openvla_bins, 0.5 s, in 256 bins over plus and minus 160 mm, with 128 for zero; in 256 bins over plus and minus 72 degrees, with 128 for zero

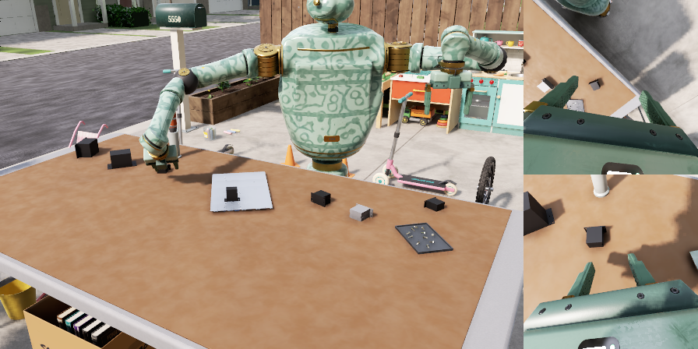R -342 -28 1742, 1 39 92, 99 -11 4, 60. L 577 -200 1511, 2 93 37, 100 -1 -5, 110. Base. Camera 662, -3 -93 -37

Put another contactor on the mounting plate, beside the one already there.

104 119 156 140 137 137 140 128 128 128 128 128 128 255 128 128 128
